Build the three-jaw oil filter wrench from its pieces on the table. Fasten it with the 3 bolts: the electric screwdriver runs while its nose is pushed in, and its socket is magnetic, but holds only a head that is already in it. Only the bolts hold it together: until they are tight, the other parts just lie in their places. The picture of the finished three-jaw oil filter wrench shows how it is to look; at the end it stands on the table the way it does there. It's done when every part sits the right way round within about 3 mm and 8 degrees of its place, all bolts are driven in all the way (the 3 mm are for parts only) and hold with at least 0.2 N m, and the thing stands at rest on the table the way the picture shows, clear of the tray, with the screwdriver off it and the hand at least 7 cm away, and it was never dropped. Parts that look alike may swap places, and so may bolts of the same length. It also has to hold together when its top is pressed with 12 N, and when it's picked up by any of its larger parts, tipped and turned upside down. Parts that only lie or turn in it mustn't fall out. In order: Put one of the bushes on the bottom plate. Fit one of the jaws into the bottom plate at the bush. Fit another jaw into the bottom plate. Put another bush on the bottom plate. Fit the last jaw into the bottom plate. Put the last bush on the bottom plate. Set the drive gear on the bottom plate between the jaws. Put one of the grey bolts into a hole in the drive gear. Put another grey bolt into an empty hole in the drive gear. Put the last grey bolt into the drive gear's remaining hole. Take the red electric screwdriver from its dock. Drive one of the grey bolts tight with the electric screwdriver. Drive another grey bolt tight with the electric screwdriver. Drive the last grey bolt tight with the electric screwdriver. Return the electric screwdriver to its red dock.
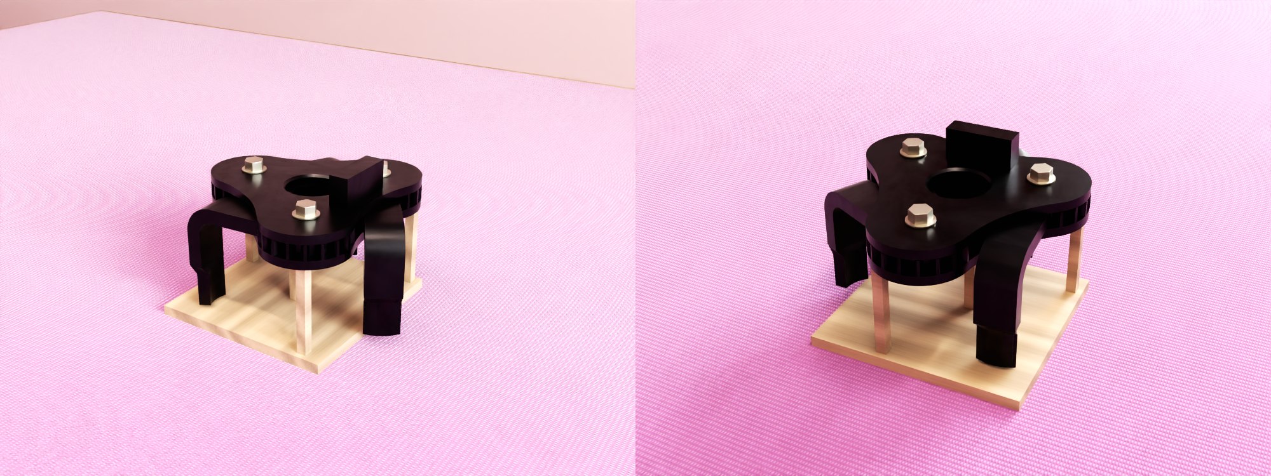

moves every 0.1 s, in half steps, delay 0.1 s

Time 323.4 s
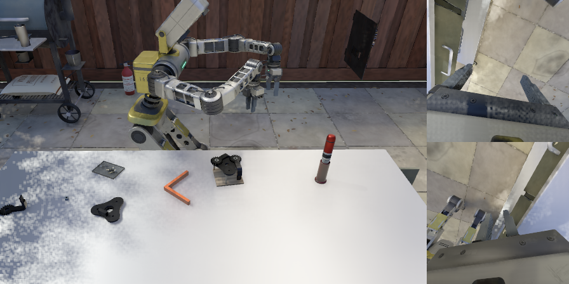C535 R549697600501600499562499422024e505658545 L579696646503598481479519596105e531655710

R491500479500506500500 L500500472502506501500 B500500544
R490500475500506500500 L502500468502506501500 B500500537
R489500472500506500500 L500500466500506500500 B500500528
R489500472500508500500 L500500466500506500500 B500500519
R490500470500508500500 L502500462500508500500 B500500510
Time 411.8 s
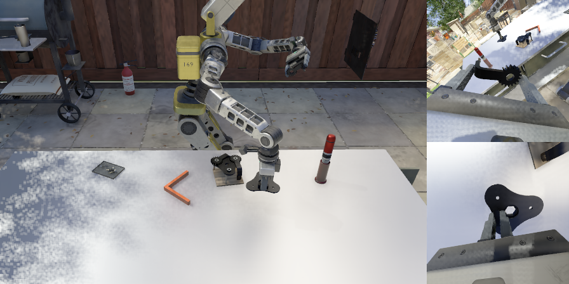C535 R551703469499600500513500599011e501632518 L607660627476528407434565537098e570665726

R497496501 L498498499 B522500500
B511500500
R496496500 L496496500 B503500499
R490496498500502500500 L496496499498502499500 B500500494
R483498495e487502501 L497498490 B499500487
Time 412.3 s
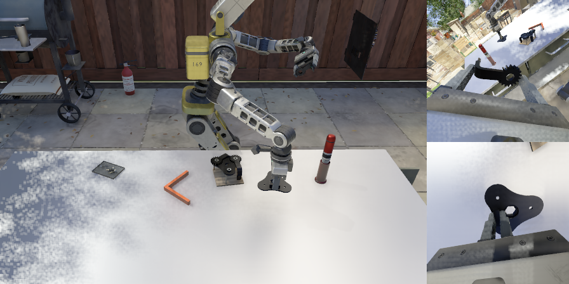C535 R555703469499600500514500599011e506632519 L613659626475527407435566537098e577665726

R473498492500504500500 L496500481500504500500 B500500480
R465498491501506498500 L492500477500506500500 B501500473
R461498491500506500500 L493500478500506500500 B501500467
R462496494500506500500 L493498478500506500500 B500500461
R463496496502506501500 L491498479500506500500 B500500455
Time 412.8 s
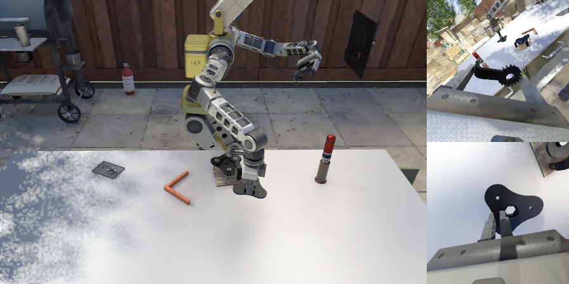C535 R526703463499600500529500596011e486631520 L608660608460528413441566548098e586664711

R463496496502506501500 L490498481500506500500 B500500449
R465496497500506500500 L492498482500504500500 B500500444
R466496500500504500500 L491498484500504500500 B500500439
R470498501500504500500 L491500486500504500500 B500500435
R473498502500504500500 L491500486500504500500 B500500431
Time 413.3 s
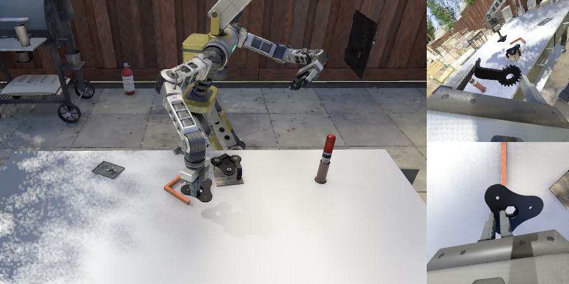C535 R475703462499600500554500584011e455629529 L593660581438528427456565562098e598663685

R474496505501504498500 L490498487498504499500 B500500427
R476496506 L491498490498504499500 B500500423
R480496507500504500500 L490498492 B500500421
R484496507e493506506 L492498493500502500500 B500500420
R489496506502502501500 L495498496 B500500418
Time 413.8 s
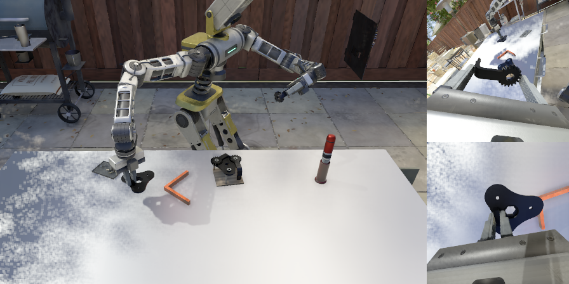C535 R417703480499600501578500562011e420629549 L567660554418528450479566572098e603663651

R492496505 L496498499499502502500 B500500417
R494496504500502500500 L496496500 B500500417
R497498503 B500500418
B500500418
R503496499 B500500419
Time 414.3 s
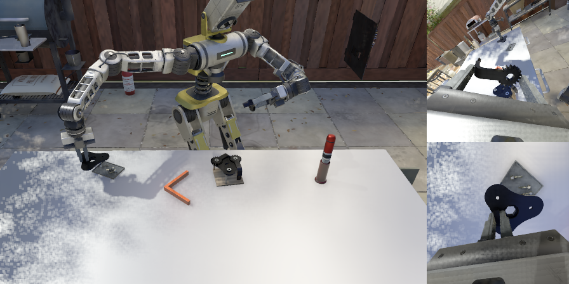C535 R367703516499600501594500533011e393629580 L533660538406527480503566575098e598663618

R506496496 L504498501 B500500422
R507496494500498500500 L507498503500498500500 B500500424
R510498491 L510498502 B500500427
R509496488501498498500 L510500502500498500500 B500500431
R511496483501496498500 L513500501500496500500 B500500435
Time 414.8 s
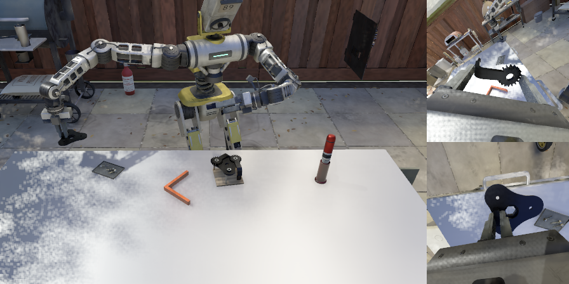C535 R336703557500600501600500507011e378629612 L502660533404528506524566572098e586663592

R512496481500496500500 L515500499 B500500439
R512498479500496500500 L517498500499496502500 B500500444
R513498477500496500500 L517498500499496502500 B500500449
R513496473500496500500 L520498499500496500500 B500500455
R512496470500496500500 L520498497500494500500 B500500461
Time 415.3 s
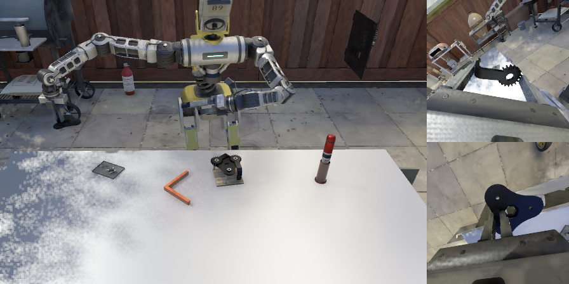C535 R323703586500600501599500490011e373630635 L482660534407528523535566566098e577664576

R512496468500494500500 L520500497500494500500 B500500468
R513496466500494500500 L523500496502496501500 B500500474
R514498465501494498500 L525498497502496501500 B500500480
R511498466499494497500 L525500497500494500500 B500500487
R511496466498494499500 L523500496499494502500 B500500494
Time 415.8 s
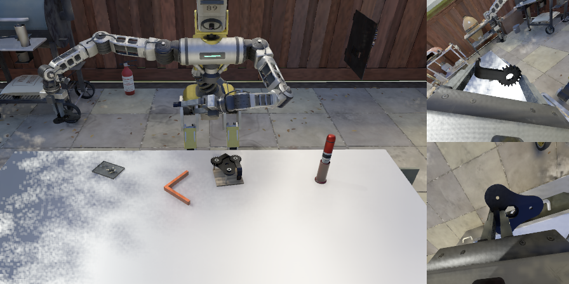C535 R321704593501600501599500486011e371631641 L478660535408528526538565565098e576665571

R512496464500494500500 L524498494499494502500e524496509
R512496468500496500500 L520498497500496500500
R508498480500498500500 L513498499500496500500
L506500500
R501496496
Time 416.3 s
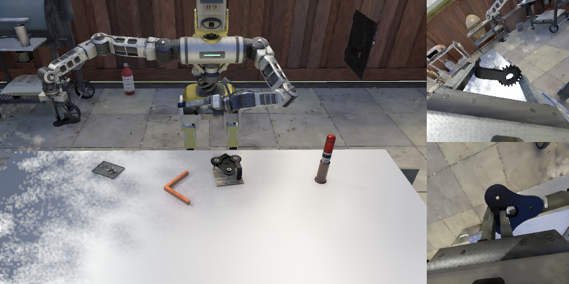C535 R323703587500600501599500489011e371632638 L482660534406527523535566567098e580665573

hold
hold
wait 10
L503502497497500497500
L509510493491502490500
L518524486480506479500
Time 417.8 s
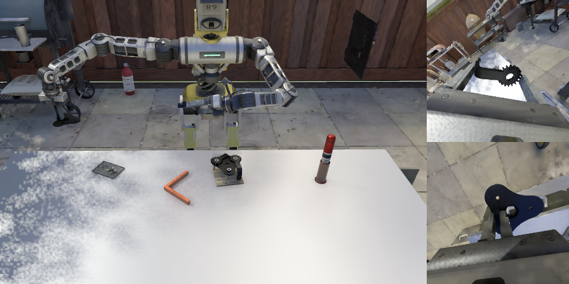C535 R323703587500600501599500489011e371632638 L482660534407530522537566565098e580663572

L530544473467510464500
L541558460457516451500
L550566453452524442500
L556570449450532435500
L559568448453536432500
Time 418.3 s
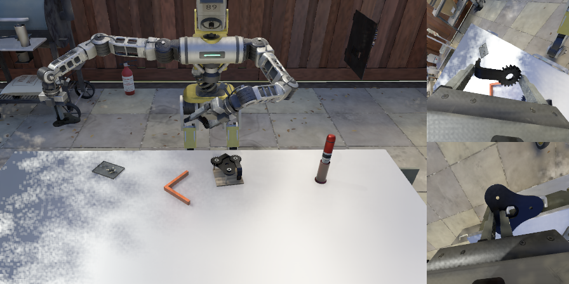C535 R323703587500600501599500489011e371632638 L493675524432572517573561532098e575649567

L559566448459538430500
L560568450465542430500
L558562452471542431500
L554552455478538436500
L544538464486532447500
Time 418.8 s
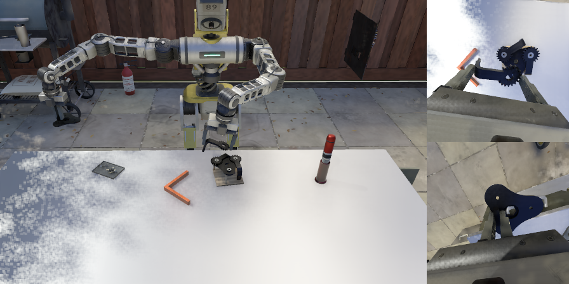C535 R323703587500600501599500489011e371632638 L509693511495600501599505484098e557640564

L530524477492522465500
L515512489496512481500
L506504496498506493500
hold
L499500502500500500500
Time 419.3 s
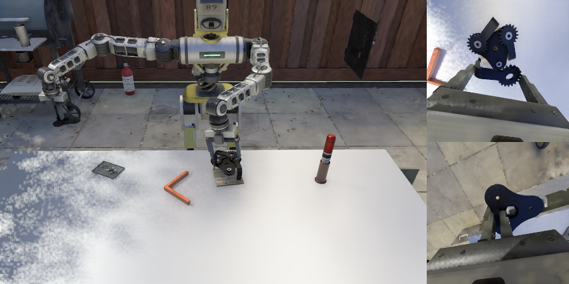C535 R323703587500600501599500489011e371632638 L515697506518598495594481470098e551640564

hold
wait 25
L500500500
L496504499
L490514498
L490530498
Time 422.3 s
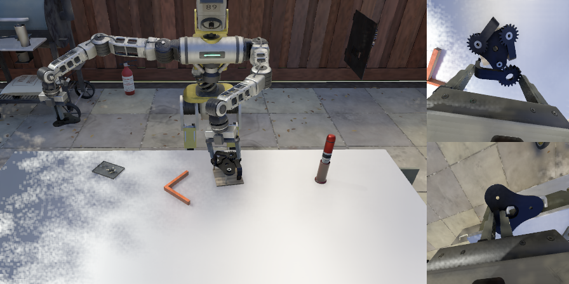C535 R323703587500600501599500489011e371632638 L514699506518598496594482470098e549641564

L492544499499502502500
L496552500
L500550500
L500534500
L500518500
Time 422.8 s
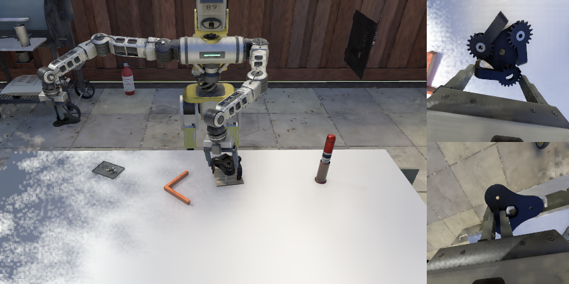C535 R323703587500600501599500489011e371632638 L512711506517598495594482469098e547647565

L500508500
hold
hold
hold
hold
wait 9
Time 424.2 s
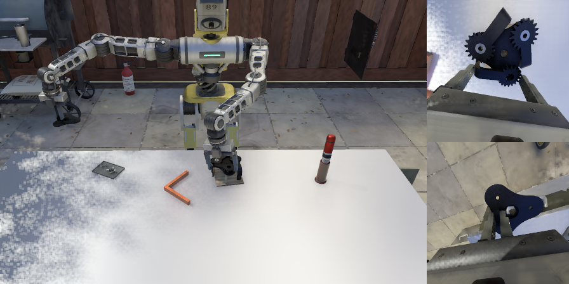C535 R323703587500600501599500489011e371632638 L512713505517598495594482469098e546648565

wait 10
L500502500
L500506500
L499508502
L499506502
L502506501
L503506499
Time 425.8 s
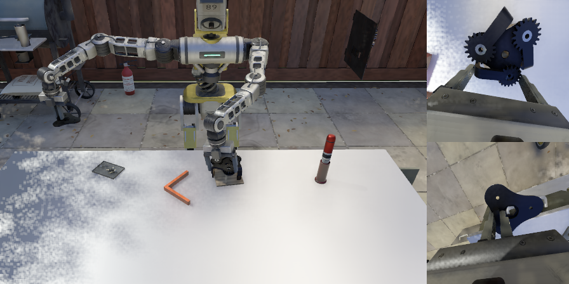C535 R323703587500600501599500489011e371632638 L512715506517598495594482469098e546649565

L503506499
L502506501
hold
L500500500
hold
